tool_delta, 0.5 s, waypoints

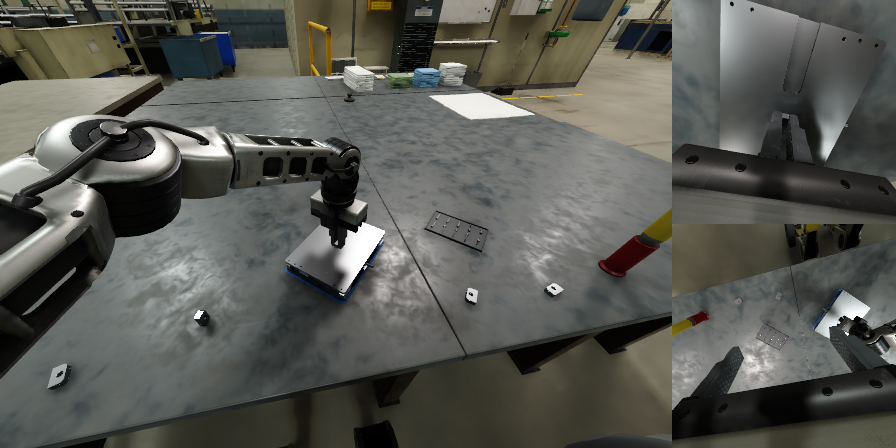R 265 -5 266, 0 100 -1, -98 0 -18, 110. L 5 401 379, 0 100 0, 85 0 -53, 8. Base. Head -10 42. Camera 452, 0 67 74, 100 0 0

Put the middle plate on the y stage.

R500500500 L500500502500500500515 B500500500
